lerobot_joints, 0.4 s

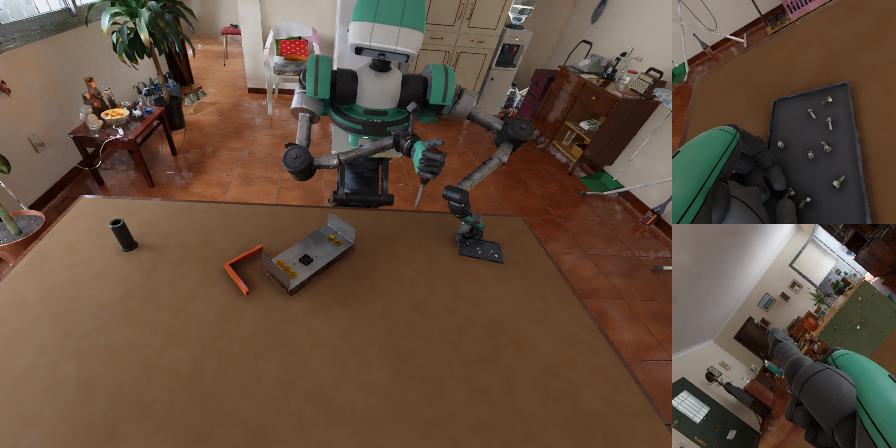R joints 62 11 -74 118 148 75 -22, 479 163 1127, 56 83 8, 82 -56 11, 0, tips 67 94 80, 22 37 69, 5 32 58, -11 30 55, -28 37 68. L joints 66 66 -87 115 47 -101 159, 401 348 759, 13 -2 -99, 22 -97 5, 2, tips 18 -35 106, 18 -59 108, 6 -43 74, -10 -40 66, -21 -39 59. Torso joints 229. Base. Camera 1157 -175 1515, -74 5 -68, 1 100 7
{"right_j1.pos": 61.8, "right_j2.pos": 11.3, "right_j3.pos": -74.2, "right_j4.pos": 117.7, "right_j5.pos": 147.7, "right_j6.pos": 75.0, "right_j7.pos": -22.2, "right_grip.pos": 0, "right_thumb_x.pos": 67.0, "right_thumb_y.pos": 93.6, "right_thumb_z.pos": 79.8, "right_index_x.pos": 21.7, "right_index_y.pos": 36.9, "right_index_z.pos": 68.9, "right_middle_x.pos": 5.3, "right_middle_y.pos": 31.7, "right_middle_z.pos": 57.9, "right_ring_x.pos": -11.1, "right_ring_y.pos": 29.5, "right_ring_z.pos": 55.5, "right_little_x.pos": -27.7, "right_little_y.pos": 36.5, "right_little_z.pos": 68.2, "left_j1.pos": 66.1, "left_j2.pos": 65.8, "left_j3.pos": -87.3, "left_j4.pos": 115.1, "left_j5.pos": 47.0, "left_j6.pos": -101.1, "left_j7.pos": 159.4, "left_grip.pos": 2, "left_thumb_x.pos": 17.8, "left_thumb_y.pos": -34.7, "left_thumb_z.pos": 106.5, "left_index_x.pos": 18.4, "left_index_y.pos": -59.3, "left_index_z.pos": 107.7, "left_middle_x.pos": 6.4, "left_middle_y.pos": -43.5, "left_middle_z.pos": 74.1, "left_ring_x.pos": -10.2, "left_ring_y.pos": -40.0, "left_ring_z.pos": 65.9, "left_little_x.pos": -21.0, "left_little_y.pos": -39.0, "left_little_z.pos": 59.3, "t1.pos": 228.7, "forward.pos": 0.0, "left.pos": 0.0, "turn_left.pos": 0.0}

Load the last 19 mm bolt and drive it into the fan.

{"right_j1.pos": 61.9, "right_j2.pos": 11.3, "right_j3.pos": -74.1, "right_j4.pos": 117.7, "right_j5.pos": 148.0, "right_j6.pos": 75.0, "right_j7.pos": -22.5, "right_grip.pos": 0, "right_thumb_x.pos": 64.0, "right_thumb_y.pos": 95.3, "right_thumb_z.pos": 79.7, "right_index_x.pos": 22.1, "right_index_y.pos": 37.4, "right_index_z.pos": 65.1, "right_middle_x.pos": 5.2, "right_middle_y.pos": 34.9, "right_middle_z.pos": 56.8, "right_ring_x.pos": -11.2, "right_ring_y.pos": 31.6, "right_ring_z.pos": 52.1, "right_little_x.pos": -28.0, "right_little_y.pos": 37.0, "right_little_z.pos": 64.9, "left_j1.pos": 66.0, "left_j2.pos": 64.9, "left_j3.pos": -87.2, "left_j4.pos": 114.6, "left_j5.pos": 47.0, "left_j6.pos": -101.3, "left_j7.pos": 159.7, "left_grip.pos": 2, "left_thumb_x.pos": 17.8, "left_thumb_y.pos": -34.9, "left_thumb_z.pos": 106.5, "left_index_x.pos": 18.1, "left_index_y.pos": -59.9, "left_index_z.pos": 108.3, "left_middle_x.pos": 6.3, "left_middle_y.pos": -43.6, "left_middle_z.pos": 74.2, "left_ring_x.pos": -10.2, "left_ring_y.pos": -39.9, "left_ring_z.pos": 65.8, "left_little_x.pos": -21.6, "left_little_y.pos": -38.9, "left_little_z.pos": 59.3, "t1.pos": 228.7, "forward.pos": -0.1, "left.pos": -0.1, "turn_left.pos": 0.0}
